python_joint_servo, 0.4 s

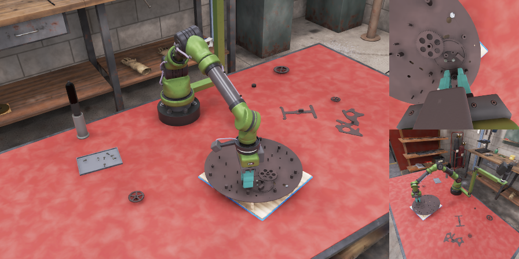R joints 15 46 16 76 -32 71 -82, 517 -42 66, 1 1 -100, 91 -42 0, 19. Camera 1238 -579 917, -72 37 -59, 50 87 -6
arm.servo_j([0.255, 0.795, 0.276, 1.327, -0.555, 1.237, -1.431])
arm.gripper.move(0.019)

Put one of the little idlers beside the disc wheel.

arm.servo_j([0.250, 0.809, 0.271, 1.318, -0.560, 1.238, -1.430])
arm.gripper.move(0.000)
